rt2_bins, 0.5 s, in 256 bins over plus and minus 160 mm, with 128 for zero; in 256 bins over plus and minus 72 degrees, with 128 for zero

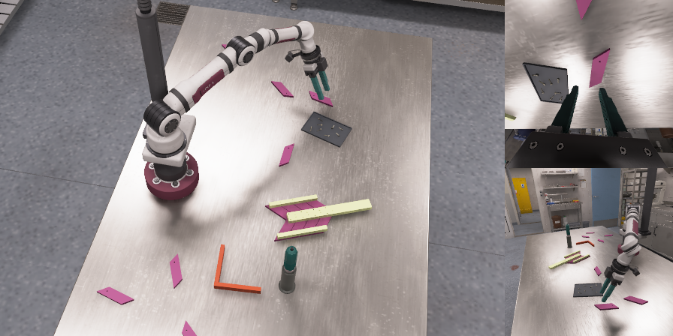R 428 422 59, 39 -13 -91, 28 96 -2, 39. Camera 445 -1022 1514, -11 59 -80, 98 19 1

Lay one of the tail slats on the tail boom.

0 130 139 116 128 126 127 130
